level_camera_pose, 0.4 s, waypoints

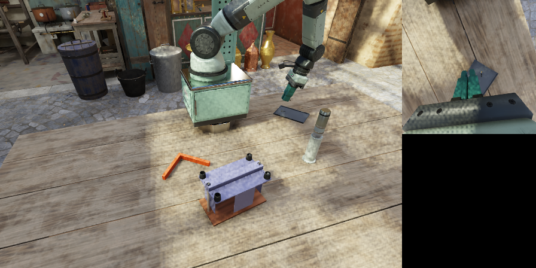R 382 516 951, -29 96 -2, -6 0 100, 6. Camera 618, -2 60 80, 100 3 0
R595629488471596498494500600006

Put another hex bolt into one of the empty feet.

R597605469457588518539500592000
